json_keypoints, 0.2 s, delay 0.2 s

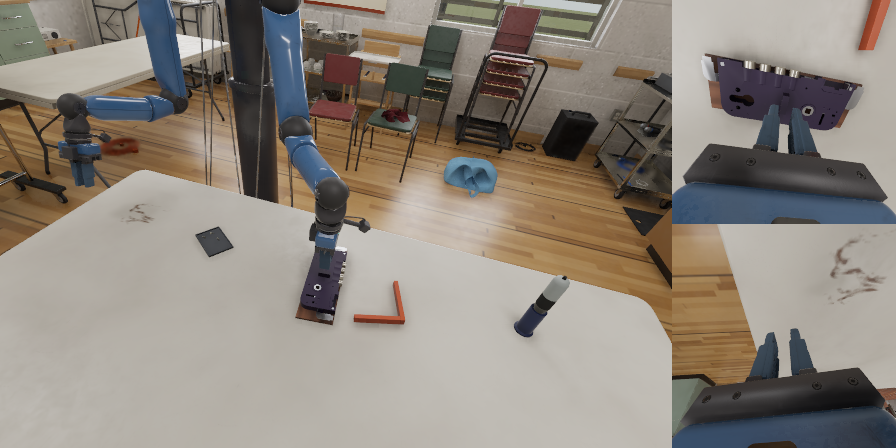R 456 -289 113, 33 6 -94, -18 98 0, 20. L 473 516 86, -1 0 -100, 99 13 -1, 18. Base. Camera 1063 670 724, -75 -17 -64, -29 95 8
{"right": {"points": [415.9, -296.0, 225.9, 459.4, -308.2, 113.0, 452.4, -268.8, 113.1]}, "left": {"points": [473.3, 515.6, 206.4, 491.2, 518.1, 86.3, 454.0, 513.1, 86.5]}, "base": [0.0, 0.0, 0.000]}

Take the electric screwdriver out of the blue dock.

{"right": {"points": [416.1, -296.0, 226.0, 459.7, -308.2, 113.1, 452.6, -268.8, 113.2]}, "left": {"points": [473.6, 515.8, 208.1, 491.4, 518.1, 87.9, 454.1, 513.2, 88.2]}, "base": [-0.6, 2.3, 0.000]}
